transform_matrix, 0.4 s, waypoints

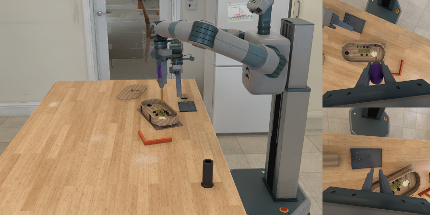R 476 -94 846, -5 25 -97, 16 96 24, 19. L 581 117 994, -2 -1 -100, -50 87 0, 34. Base. Camera 646 1947 1562, -3 -93 -36, -100 4 -1
right matrix: -0.986 0.159 -0.052 0.476 0.141 0.957 0.252 -0.094 0.090 0.241 -0.966 0.846; gripper: 0.019
left matrix: -0.868 -0.496 -0.023 0.581 -0.496 0.868 -0.013 0.117 0.026 0.000 -1.000 0.994; gripper: 0.034
base: 0.000 0.000 0.000

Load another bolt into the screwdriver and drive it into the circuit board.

right matrix: -0.723 -0.691 -0.008 0.450 -0.684 0.713 0.152 -0.123 -0.100 0.116 -0.988 0.835; gripper: 0.009
left matrix: -0.868 -0.496 -0.023 0.581 -0.496 0.868 -0.013 0.117 0.026 0.000 -1.000 0.995; gripper: 0.024
